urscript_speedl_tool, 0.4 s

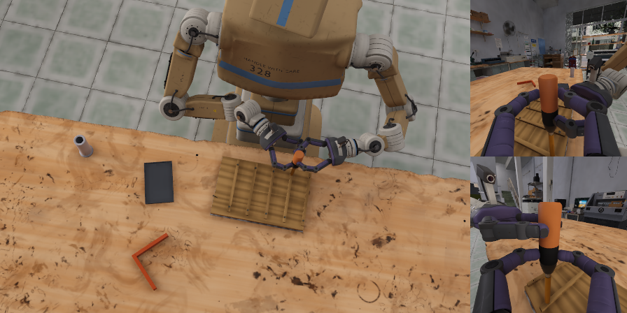R 233 1590 604, 67 5 -74, -74 2 -67, 23, tips 0 -20 130, 0 19 130. L 233 1548 607, -98 0 -20, -20 0 98, 23, tips 0 20 144, 0 -19 144. Base. Camera 1742, 2 93 37, 100 -2 0

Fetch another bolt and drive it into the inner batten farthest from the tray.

speedl(in_tool([-0.003, 0.000, 0.000, 0.00, 0.00, 0.00]), a=5) # right
rq_move(239) # right
set_thumb([0.000, 0.000, 0.000]) # right
set_index([0.000, 0.000, 0.000]) # right
speedl(in_tool([-0.003, 0.000, 0.000, 0.00, 0.00, 0.00]), a=5) # left
rq_move(239) # left
set_thumb([0.000, 0.000, 0.000]) # left
set_index([0.000, 0.000, 0.000]) # left
set_base([0.000, 0.000, 0.000])
